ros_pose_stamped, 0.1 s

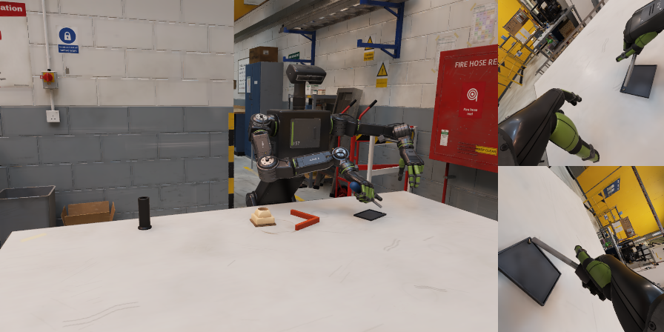R 562 3 55, 29 -24 -93, 88 44 16, 0, tips 65 96 79, 21 44 87, 5 39 82, -11 36 77, -29 44 74. L 500 269 122, -1 0 -100, -97 26 1, 96, tips 15 11 123, 23 -104 125, 6 -104 125, -10 -40 66, -21 -40 60. Base. Camera 1670 -855 468, -92 33 -19, 34 94 1
right_pose: {position: {x: 0.5615, y: 0.0034, z: 0.0549}, orientation: {x: 0.528, y: 0.828, z: -0.025, w: 0.190}}
right_gripper: {position: 0.0000}
right_thumb: {thumb_x: 0.0650, thumb_y: 0.0959, thumb_z: 0.0790}
right_index: {index_x: 0.0213, index_y: 0.0443, index_z: 0.0870}
right_middle: {middle_x: 0.0050, middle_y: 0.0389, middle_z: 0.0815}
right_ring: {ring_x: -0.0114, ring_y: 0.0364, ring_z: 0.0766}
right_little: {little_x: -0.0286, little_y: 0.0436, little_z: 0.0741}
left_pose: {position: {x: 0.5001, y: 0.2687, z: 0.1217}, orientation: {x: 0.609, y: -0.793, z: -0.003, w: 0.001}}
left_gripper: {position: 0.0960}
left_thumb: {thumb_x: 0.0146, thumb_y: 0.0107, thumb_z: 0.1233}
left_index: {index_x: 0.0233, index_y: -0.1040, index_z: 0.1248}
left_middle: {middle_x: 0.0059, middle_y: -0.1040, middle_z: 0.1253}
left_ring: {ring_x: -0.0096, ring_y: -0.0401, ring_z: 0.0658}
left_little: {little_x: -0.0208, little_y: -0.0396, little_z: 0.0596}
base: {forward: 0.0000, left: 0.0000, turn_left: 0.000}

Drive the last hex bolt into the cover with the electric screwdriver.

right_pose: {position: {x: 0.5633, y: 0.0178, z: 0.0676}, orientation: {x: 0.483, y: 0.838, z: -0.048, w: 0.251}}
right_thumb: {thumb_x: 0.0632, thumb_y: 0.0958, thumb_z: 0.0799}
right_index: {index_x: 0.0214, index_y: 0.0432, index_z: 0.0817}
right_middle: {middle_x: 0.0051, middle_y: 0.0389, middle_z: 0.0746}
right_ring: {ring_x: -0.0115, ring_y: 0.0368, ring_z: 0.0711}
right_little: {little_x: -0.0287, little_y: 0.0435, little_z: 0.0718}
left_pose: {position: {x: 0.5000, y: 0.2685, z: 0.1218}, orientation: {x: 0.609, y: -0.794, z: -0.003, w: 0.001}}
left_gripper: {position: 0.0959}
left_index: {index_x: 0.0240, index_y: -0.1035, index_z: 0.1254}
left_middle: {middle_x: 0.0061, middle_y: -0.1046, middle_z: 0.1247}
left_little: {little_x: -0.0206, little_y: -0.0395, little_z: 0.0597}
